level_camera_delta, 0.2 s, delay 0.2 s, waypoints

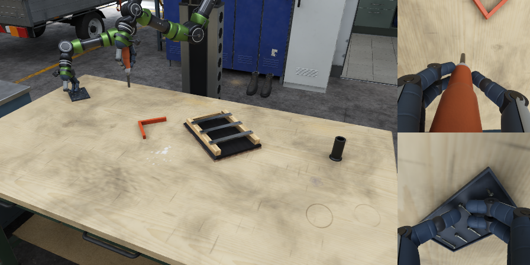R -689 756 1621, 14 99 -5, 14 3 99, 6, tips 0 -12 129, 12 11 131, -12 11 130. L -330 518 1407, -1 100 -2, -49 -3 -87, 20, tips 0 17 145, 12 -20 146, -12 -20 147. Base. Camera 764, 0 53 85, 100 0 0

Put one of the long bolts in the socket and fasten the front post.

R500502500500500500501t500500500i500500500m500500501 L500498500501500499485t500480491i500519493m500519493 B500499500
